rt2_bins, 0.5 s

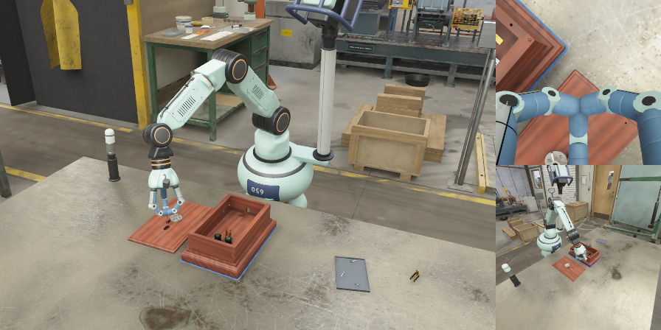R 579 -112 135, 25 23 -94, 21 -96 -18, 0, tips 0 -7 132, 7 4 133, -7 4 133. Base. Camera 1561 565 907, -82 -34 -45, -39 92 2

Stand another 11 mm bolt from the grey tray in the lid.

0 125 54 80 128 127 124 255 128 128 128 128 128 128 128 128 128 128 128 128
